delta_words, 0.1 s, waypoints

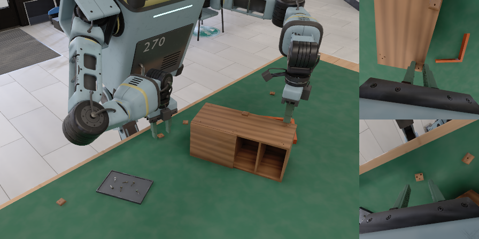R -69 719 939, 0 100 0, 83 0 56, 46. L 334 583 837, 0 100 0, 44 0 90, 20. Base. Camera 752, 0 58 82, 100 1 0

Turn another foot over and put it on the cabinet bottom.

R right 0 cw 1 L right 3 down 9 near 1 ccw 1 close 10 B500500500
